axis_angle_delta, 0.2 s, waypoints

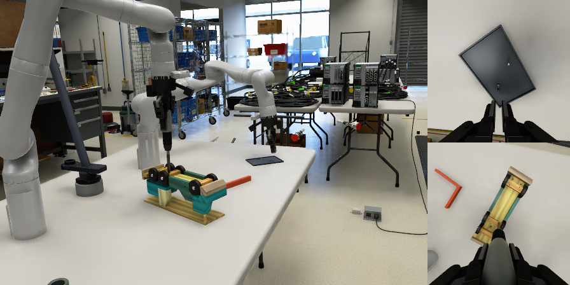R 369 -24 289, -2 0 -100, 17 -99 0, 35. L 562 568 70, 14 2 -99, -13 99 0, 10. Camera 990 -1062 509, -39 89 -24, 92 39 -4

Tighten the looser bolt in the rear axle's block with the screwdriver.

right position: 0.0 0.0 -0.5; rotation: 0.42 -0.90 -0.13 0.2; gripper: 2.5
left position: 0.0 0.0 0.0
